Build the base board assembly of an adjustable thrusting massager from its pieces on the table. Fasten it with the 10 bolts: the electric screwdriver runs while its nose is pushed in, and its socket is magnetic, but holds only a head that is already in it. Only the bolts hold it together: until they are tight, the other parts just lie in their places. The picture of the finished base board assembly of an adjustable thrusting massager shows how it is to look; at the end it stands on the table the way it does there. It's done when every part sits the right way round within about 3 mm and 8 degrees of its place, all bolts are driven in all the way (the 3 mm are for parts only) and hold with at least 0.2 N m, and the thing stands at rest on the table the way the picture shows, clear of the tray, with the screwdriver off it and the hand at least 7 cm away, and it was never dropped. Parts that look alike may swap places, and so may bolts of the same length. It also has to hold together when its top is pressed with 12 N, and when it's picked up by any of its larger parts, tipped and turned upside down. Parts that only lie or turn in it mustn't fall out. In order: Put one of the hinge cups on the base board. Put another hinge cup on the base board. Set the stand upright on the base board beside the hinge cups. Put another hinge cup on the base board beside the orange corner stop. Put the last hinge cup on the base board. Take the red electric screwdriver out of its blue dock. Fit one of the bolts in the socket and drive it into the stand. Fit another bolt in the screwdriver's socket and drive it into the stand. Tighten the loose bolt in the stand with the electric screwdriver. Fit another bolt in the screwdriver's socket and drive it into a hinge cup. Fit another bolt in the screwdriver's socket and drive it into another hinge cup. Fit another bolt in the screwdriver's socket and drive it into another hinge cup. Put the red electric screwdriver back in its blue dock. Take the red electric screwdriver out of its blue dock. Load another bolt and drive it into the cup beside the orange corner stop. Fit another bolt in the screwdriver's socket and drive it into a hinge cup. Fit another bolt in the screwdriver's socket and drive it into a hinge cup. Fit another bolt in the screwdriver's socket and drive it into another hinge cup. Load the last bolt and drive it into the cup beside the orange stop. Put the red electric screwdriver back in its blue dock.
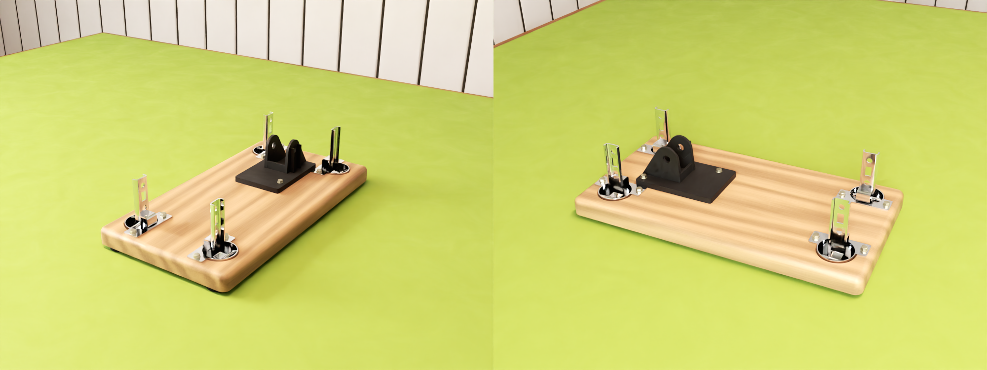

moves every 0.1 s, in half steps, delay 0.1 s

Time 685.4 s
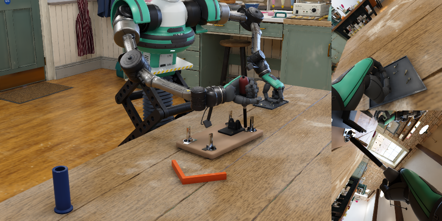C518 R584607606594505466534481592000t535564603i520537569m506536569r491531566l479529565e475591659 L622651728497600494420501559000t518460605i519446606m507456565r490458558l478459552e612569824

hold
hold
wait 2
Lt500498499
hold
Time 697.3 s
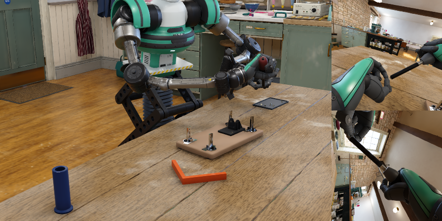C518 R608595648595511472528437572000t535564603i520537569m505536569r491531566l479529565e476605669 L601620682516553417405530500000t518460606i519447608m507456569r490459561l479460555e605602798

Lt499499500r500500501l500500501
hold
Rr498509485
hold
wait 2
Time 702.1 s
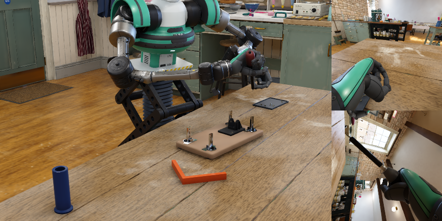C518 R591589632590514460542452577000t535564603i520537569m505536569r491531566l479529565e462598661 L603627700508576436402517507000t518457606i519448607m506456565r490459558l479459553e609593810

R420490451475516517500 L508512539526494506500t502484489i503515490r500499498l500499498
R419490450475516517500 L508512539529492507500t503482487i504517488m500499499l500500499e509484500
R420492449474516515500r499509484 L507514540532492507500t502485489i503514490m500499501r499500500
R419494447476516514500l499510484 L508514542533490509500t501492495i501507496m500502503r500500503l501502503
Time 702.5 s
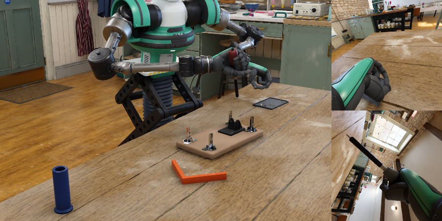C518 R573588621583515446556473578000t535564603i520537569m505536569r491531566l479529565e445589658 L605630709507588453401511505000t518458606i519448607m506456563r490458556l478459551e611589811

R419496450477518516500 L509516543534488508500t500504499i499495500m500501506r500502508l501502506
R420492451475518517500 L509514543534486508500t500502500i500498501m500500509r500500506l500501505
R421494450475516517500 L506514543534486508500t500507501i499493501r500500503
R421492446475516517500 L508514542533486509500t500503501i500498501m500500505r500500502l500500502
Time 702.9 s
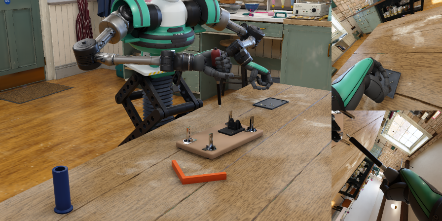C518 R556587609574511434567494574000t535564603i520537569m505536569r491531566l479529564e431580660 L607634719504597477400504498000t518460606i519445608m506457571r490459563l478461557e611588810

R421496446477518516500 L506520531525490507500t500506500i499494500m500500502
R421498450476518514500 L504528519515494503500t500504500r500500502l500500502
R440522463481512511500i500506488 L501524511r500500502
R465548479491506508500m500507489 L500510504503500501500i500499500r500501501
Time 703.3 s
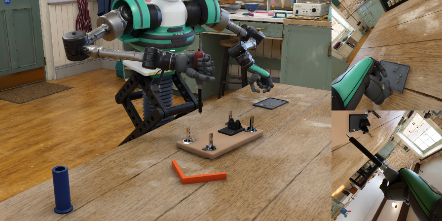C518 R539586598564505424575514564000t535564603i520537569m505536569r491531566l479529564e421572663 L608639725501600492400501492003t518466606i518439608m507457574r490459565l478461559e611590808

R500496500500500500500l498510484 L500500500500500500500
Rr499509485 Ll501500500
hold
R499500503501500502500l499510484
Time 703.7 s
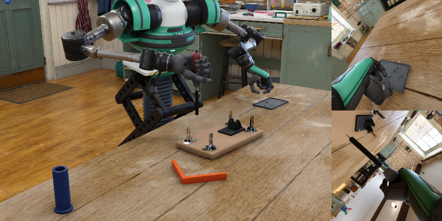C518 R538587597564504423575515564000t535564603i520537568m506536569r491531566l479529564e420572664 L608639726501600492400501492004t518467606i518439608m507457574r490460566l479461559e611590808

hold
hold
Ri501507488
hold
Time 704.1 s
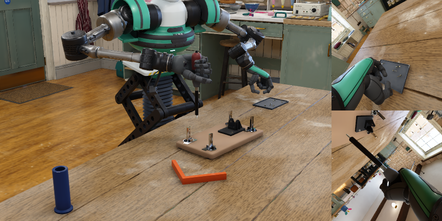C518 R538587597564505423575515564000t535564603i520537568m506536569r491531566l479529564e420572664 L608639726501600492400501492004t518467606i518439608m507457574r490460566l479461559e611590808

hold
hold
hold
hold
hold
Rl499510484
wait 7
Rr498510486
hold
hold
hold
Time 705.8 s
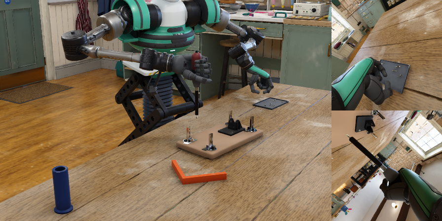C518 R538587597564505423575515564000t535564603i520537568m506536569r491531566l479529564e420572664 L608639726501600492400501492004t518467606i518439608m507457574r490460566l479461559e611590808

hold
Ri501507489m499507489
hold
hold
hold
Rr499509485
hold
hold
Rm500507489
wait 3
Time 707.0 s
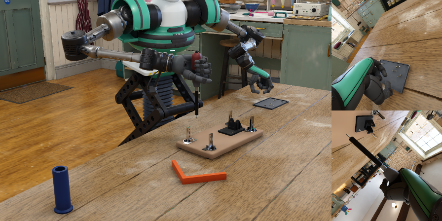C518 R538587597564505423575515564000t535564603i520538568m505536569r491531566l479529564e420572664 L608639726501600492400501492004t518467606i518439608m507457574r490460566l479461559e611590808

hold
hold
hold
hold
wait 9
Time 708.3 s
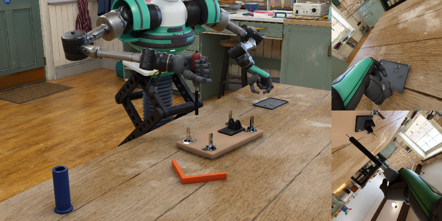C518 R538587597564505423575515564000t535564603i520538568m505536569r491531566l479529564e420572664 L608639726501600492400501492004t518467606i518439608m507457574r490460566l479461559e611590808

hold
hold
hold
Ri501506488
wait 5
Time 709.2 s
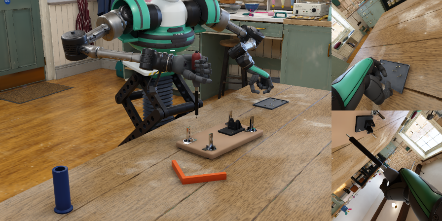C518 R538587597564505423575515564000t535564603i520537568m505536569r491531566l479529564e420572664 L608639726501600492400501492004t518467606i518439608m507457574r490460566l479461559e611590808

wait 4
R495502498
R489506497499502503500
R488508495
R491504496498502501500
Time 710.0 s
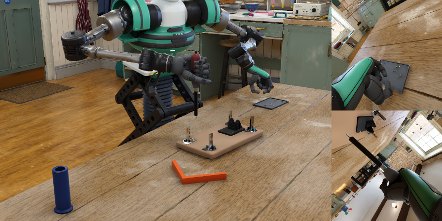C518 R537588597564505423576516563000t535564603i520537568m505536569r491531566l479529564e419572664 L608639726501600492400501492004t518467606i518439608m507457574r490460566l479461559e611590808

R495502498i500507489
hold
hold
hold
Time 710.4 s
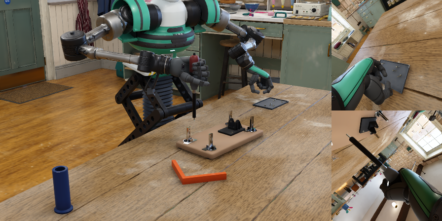C518 R536589596563504422576517563000t535564603i520538568m505536569r491531566l479529564e419573665 L608639725501600492400501492004t518467606i518439608m507457574r490460566l479461559e611590808

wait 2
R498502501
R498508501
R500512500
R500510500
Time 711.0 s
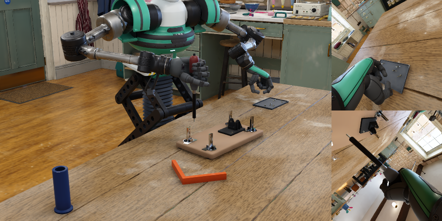C518 R536590596563504422576517563000t535564603i520538568m505536569r491531566l479529564e419573665 L608639726501600492400501492004t518467606i518439608m507457574r490460566l479461559e611590808

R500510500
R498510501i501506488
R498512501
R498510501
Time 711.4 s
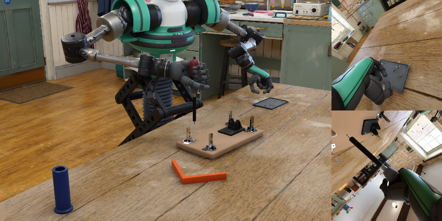C518 R536592596563504422576517563000t535564603i520538568m505536569r491531566l479529564e419575665 L608639726501600492400501492004t518467606i518439608m507457574r490460566l479461559e611590808

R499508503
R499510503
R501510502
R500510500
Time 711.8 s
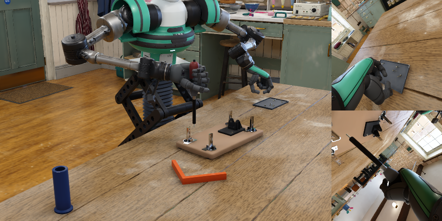C518 R536595596563504422576517563000t535564603i520537568m505536569r491531566l479529564e419576666 L608639726501600492400501492004t518467606i518439608m507457574r490460566l479461559e611590808

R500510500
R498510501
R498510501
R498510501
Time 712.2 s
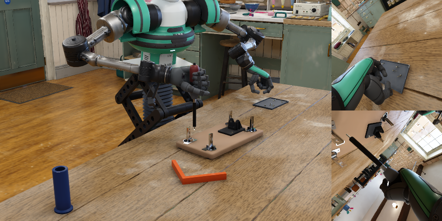C518 R536597596563504422576517563000t535564603i520537568m505536569r491531566l479529564e420578666 L608639725501600492400501492004t518467606i518439608m507457574r490460566l479461559e611590808

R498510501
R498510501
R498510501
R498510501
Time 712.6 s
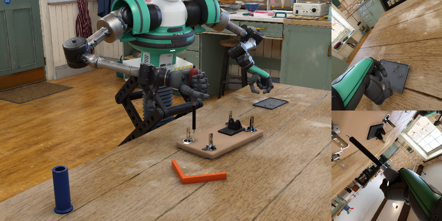C518 R536600596563504422576517563000t535564603i520537568m505536569r491531566l479529564e420580666 L608639726501600492400501492004t518467606i518439608m507457574r490460566l479461559e611590808

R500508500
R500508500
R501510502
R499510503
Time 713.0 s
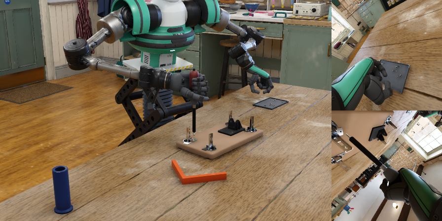C518 R536602596563504422576517563000t535564603i520537568m505536569r491531566l479529564e421581667 L608639726501600492400501492004t518467606i518439608m507457574r490460566l479461559e611590808

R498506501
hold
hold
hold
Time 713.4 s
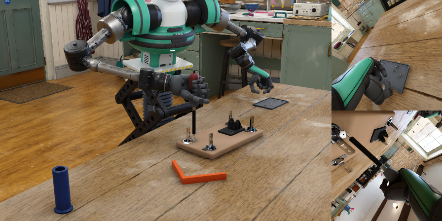C518 R536604596563504422576517563000t535564603i520537568m505536569r491531566l479529564e421582667 L608639726501600492400501492004t518467606i518439608m507457574r490460566l479461559e611590808

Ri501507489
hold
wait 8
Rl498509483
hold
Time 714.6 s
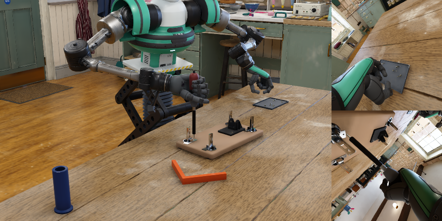C518 R536604596563504422576517563000t535564603i520538568m505536569r491531566l479529564e421582667 L608639726501600492400501492004t518467606i518439608m507457574r490460566l479461559e611590808

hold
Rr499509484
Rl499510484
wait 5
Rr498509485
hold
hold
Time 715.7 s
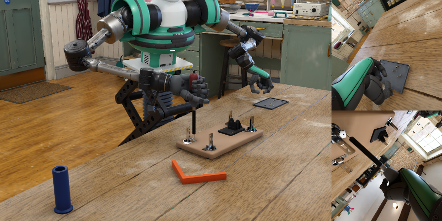C518 R536604596563504422576517563000t535564603i520538568m505536569r491531566l479529564e421582667 L608639726501600492400501492004t518467606i518439608m507457574r490460566l479461559e611590808

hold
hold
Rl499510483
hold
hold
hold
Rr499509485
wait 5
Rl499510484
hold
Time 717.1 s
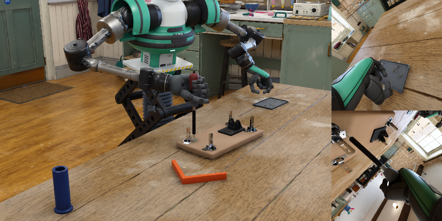C518 R536604596563504422576517563000t535564603i520538568m505536569r491531566l479529564e421582667 L608639726501600492400501492004t518467606i518439608m507457574r490460566l479461559e611590808

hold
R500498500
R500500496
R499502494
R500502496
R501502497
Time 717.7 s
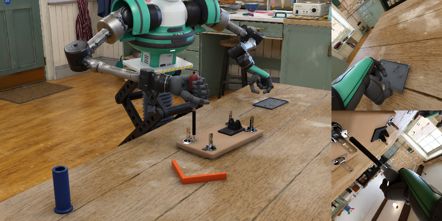C518 R536604595563504422576517563000t535564603i520538568m505536569r491531566l479529564e421583667 L608639725501600492400501492004t518467606i518439608m507457574r490460566l479461559e611590808

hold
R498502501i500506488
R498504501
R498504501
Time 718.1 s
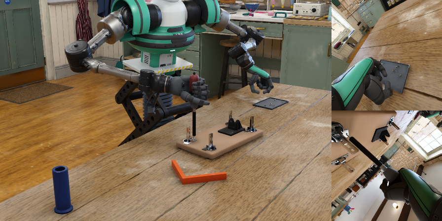C518 R536605595563504422576517563000t535564603i520537568m505536569r491531566l479529564e422583667 L608639726501600492400501492004t518467606i518439608m507457574r490460566l479461559e611590808

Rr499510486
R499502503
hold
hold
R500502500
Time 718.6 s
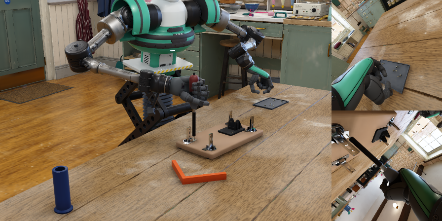C518 R536605595563504422576517563000t535564603i520537568m505536569r491531566l479529564e422583667 L608639726501600492400501492004t518467606i518439608m507457574r490460566l479461559e611590808

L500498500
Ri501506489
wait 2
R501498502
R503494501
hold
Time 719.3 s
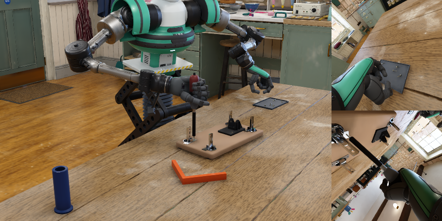C518 R536605595563505422576517563000t535564603i520537568m505536569r491531566l479529564e422583667 L608639726501600492400501492004t518467606i518439608m507457574r490460566l479461559e611590808

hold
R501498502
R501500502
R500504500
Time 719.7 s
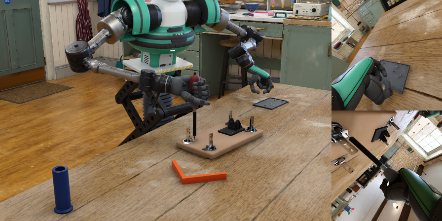C518 R537605595563504422576517563000t535564603i520537568m505536569r491531566l479529564e422583667 L608639726501600492400501492004t518467606i518439608m507457574r490460566l479461559e611590808

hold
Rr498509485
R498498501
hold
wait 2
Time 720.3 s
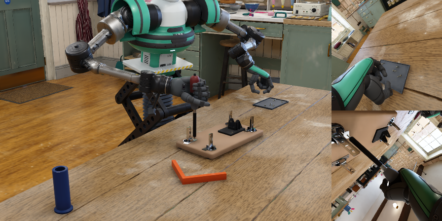C518 R537606595563504422576517563000t535564603i520537568m505536569r491531566l479529564e422584667 L608639726501600492400501492004t518467606i518439608m507457574r490460566l479461559e611590808

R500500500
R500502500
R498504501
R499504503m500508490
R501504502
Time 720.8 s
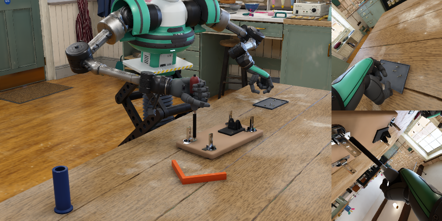C518 R536606595563504422576517563000t535564603i520537568m505536569r491531566l479529564e422584667 L608639726501600492400501492004t518467606i518439608m507457574r490460566l479461559e611590808

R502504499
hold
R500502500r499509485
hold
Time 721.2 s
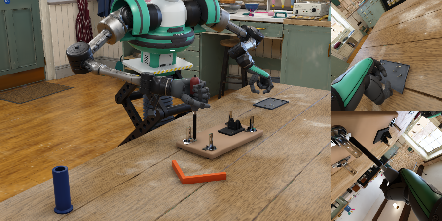C518 R537607595563504422576517563000t535564603i520537568m506536569r491531566l479529564e423585667 L608639726501600492400501492004t518467606i518439608m507457574r490460566l479461559e611590808

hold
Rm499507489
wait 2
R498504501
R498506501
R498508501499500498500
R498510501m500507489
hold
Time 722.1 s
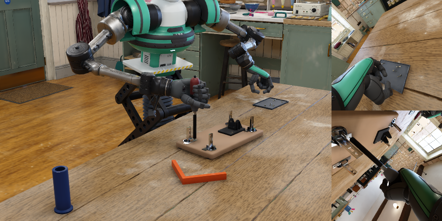C518 R537607595563504422576517563000t535564603i520537568m505536569r491531566l479529564e423585667 L608639726501600492400501492004t518467606i518439608m507457574r490460566l479461559e611590808

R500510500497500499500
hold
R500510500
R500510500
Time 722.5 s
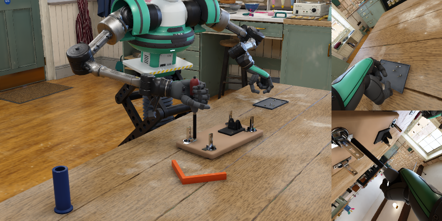C518 R537608595563504422576517562000t535564603i520537568m505536569r491531566l479529564e423586667 L608639726501600492400501492004t518467606i518439608m507457574r490460566l479461559e611590808

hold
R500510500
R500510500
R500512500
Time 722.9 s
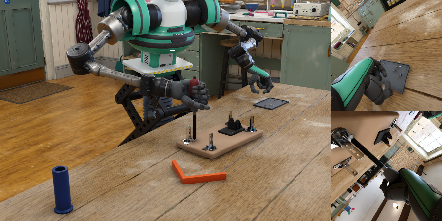C518 R537608595563504422576517562000t535564603i520537568m505536569r491531566l479529564e423586667 L608639726501600492400501492004t518467606i518439608m507457574r490460566l479461559e611590808

hold
hold
hold
hold
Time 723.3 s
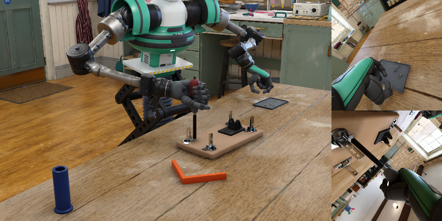C518 R537608595563504422576517562000t535564603i520537568m505536569r491531566l479529564e423586667 L608639726501600492400501492004t518467606i518439608m507457574r490460566l479461559e611590808

Rl499510485
R500512500
Rm500507489
hold
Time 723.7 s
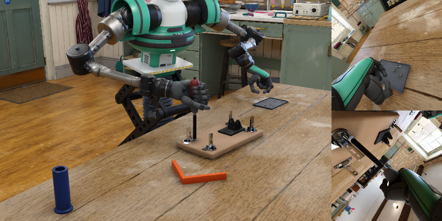C518 R537609595563504422576517562000t535564603i520538568m505536569r491531566l479529564e423586667 L608639726501600492400501492004t518467606i518439608m507457574r490460566l479461559e611590808

hold
hold
hold
R500512500
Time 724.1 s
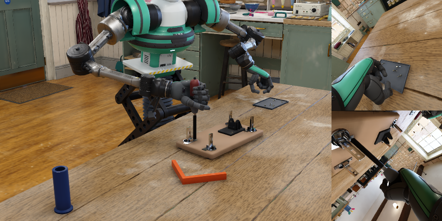C518 R537609595563504422576517562000t535564603i520538568m505536569r491531566l479529565e423586668 L608639726501600492400501492004t518467606i518439608m507457574r490460566l479461559e611590808

Rl499509484
Ri501507489
Rr500509485
hold
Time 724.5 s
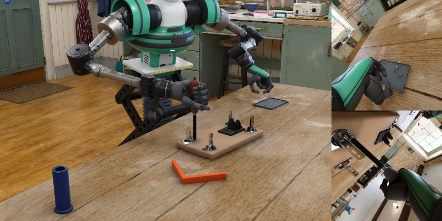C518 R537609595563504422576517562000t535564603i520538568m505536569r491531566l479529564e423586668 L608639726501600492400501492004t518467606i518439608m507457574r490460566l479461559e611590808

hold
R500512500
hold
R500512500500500500500r499509485
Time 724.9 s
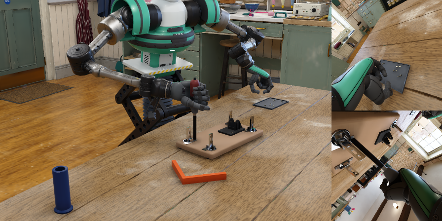C518 R537609595563504422576517562000t535564603i520538568m505536569r491531566l479529564e423587668 L608639726501600492400501492004t518467606i518439608m507457574r490460566l479461559e611590808

hold
R501510502500500500500
R499510503
R499510503
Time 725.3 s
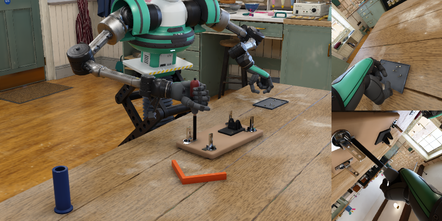C518 R537609595562505422576517562000t535564603i520538568m505536569r491531566l479529564e423586667 L608639726501600492400501492004t518467606i518439608m507457574r490460566l479461559e611590808

R499512503
Rm500507488l499509483
hold
R499512503500500500500
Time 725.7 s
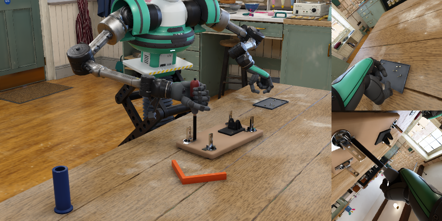C518 R537609595563505422576517562000t535564603i520538569m505536569r491531566l479529564e424586667 L608639726501600492400501492004t518467606i518439608m507457574r490460566l479461559e611590808

Rr498509485
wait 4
Ri502506488
hold
Rr499509485l500510483
R498510501
R496506493507500496500i501506488
R492502482515500494500
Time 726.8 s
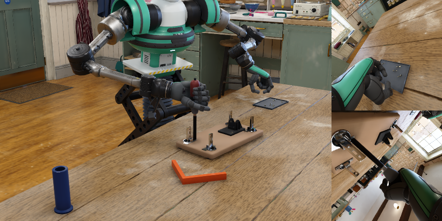C518 R537609595563505422576517562000t535564603i520538568m506536568r491531566l479529564e424586667 L608639726501600492400501492004t518467606i518439608m507457574r490460566l479461559e611590808

R490504474521500493500
R488510470525500491500
R487514468526500490500
R487516468526500490500l499509483
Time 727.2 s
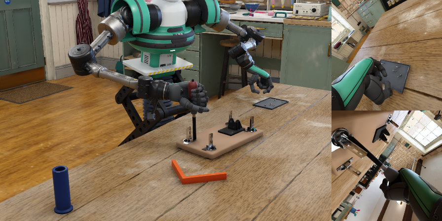C518 R535610590563512423577504564000t535564603i520538568m506536568r491531566l479529564e426587666 L608639726501600492400501492004t518467606i518439608m507457574r490460566l479461559e611590808

R488516470525500491500i500506489
R488516475523500492500
R492512482515500494500
R495506491507500496500
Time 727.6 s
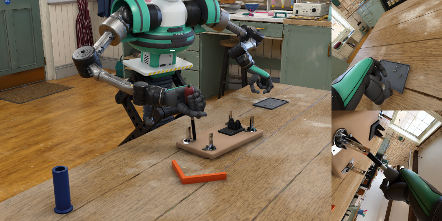C518 R532613583564521426577487563000t535564603i520538568m506536568r491531566l479529564e430588664 L608639726501600492400501492004t518467606i518439608m507457574r490460566l479461559e611590808

R495496496502500499500
R495486496
R495474491
R495468491
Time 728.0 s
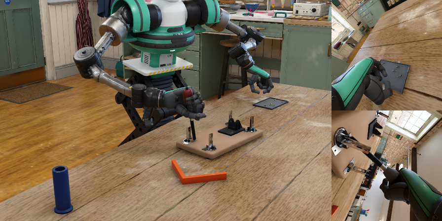C518 R532613582564523427576483562000t535564603i520538568m506536568r491531565l479529564e430588664 L608639726501600492400501492004t518467606i518439608m507457574r490460566l479461559e611590808

R497478495
Rr499509486l499510484
hold
R498498501
